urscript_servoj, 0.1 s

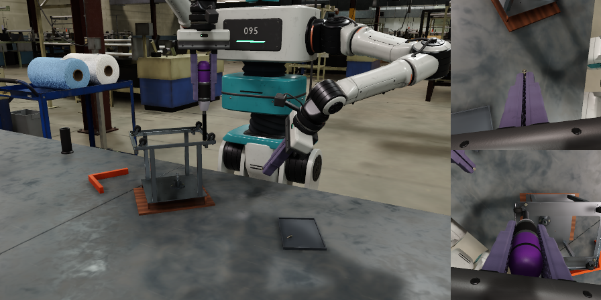R joints 130 5 -120 90 -47 71 27, 426 6 308, 1 0 -100, 63 -77 0, 32. L joints 69 64 -88 104 -66 62 -32, 389 181 123, -14 -58 -80, -83 -36 41, 2. Torso joints 394. Base. Camera 1268 562 459, -83 -48 -29, -50 86 0
servoj([2.2700, 0.0908, -2.0911, 1.5624, -0.8283, 1.2345, 0.4671]) # right
rq_move(190) # right
servoj([1.2123, 1.1087, -1.5357, 1.8089, -1.1548, 1.0904, -0.5580]) # left
rq_move(251) # left
set_torso([0.394])
set_base([0.000, 0.000, 0.0000])

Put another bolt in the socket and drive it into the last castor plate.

servoj([2.2630, 0.0887, -2.0974, 1.5687, -0.8346, 1.2215, 0.4714]) # right
rq_move(210) # right
servoj([1.1102, 1.1342, -1.4688, 1.7892, -0.8839, 1.0566, -1.0317]) # left
rq_move(255) # left
set_base([0.000, 0.000, 0.0002])
